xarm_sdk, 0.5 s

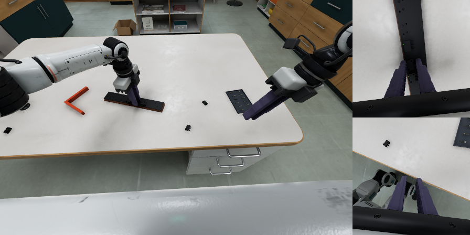R 379 -263 167, 0 33 -94, 17 -93 -33, 22. L 583 170 31, 1 -1 -100, 96 -29 1, 22. Base. Camera 141 -3 529, 56 -3 -83, -5 -100 0
right.set_servo_cartesian([379.5, -263.1, 167.4, -161.0, -3.2, 9.2])
right.set_gripper_position(145)
left.set_servo_cartesian([583.0, 169.9, 31.2, 179.2, 0.3, 73.2])
left.set_gripper_position(149)
base.move(0.0, 0.0, 0.0)

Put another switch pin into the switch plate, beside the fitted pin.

right.set_servo_cartesian([379.6, -263.2, 167.3, -161.0, -3.2, 9.2])
left.set_servo_cartesian([583.1, 169.6, 25.2, 179.2, 0.3, 73.2])
left.set_gripper_position(2)
